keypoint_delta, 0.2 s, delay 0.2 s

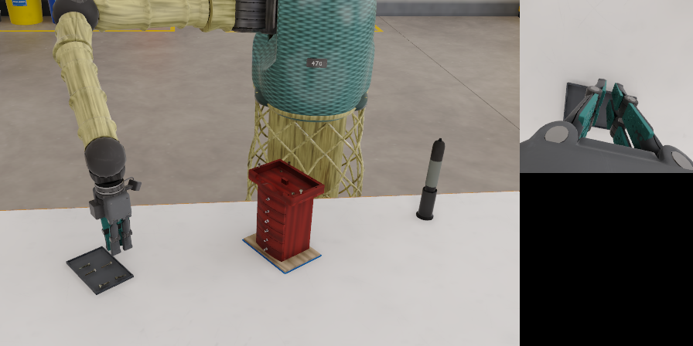R -311 797 1079, 3 100 2, 63 0 -78, 13. Base. Camera 854, 1 49 87, 100 -3 0

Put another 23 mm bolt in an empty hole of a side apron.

R494527499496501495496501495 B500500500
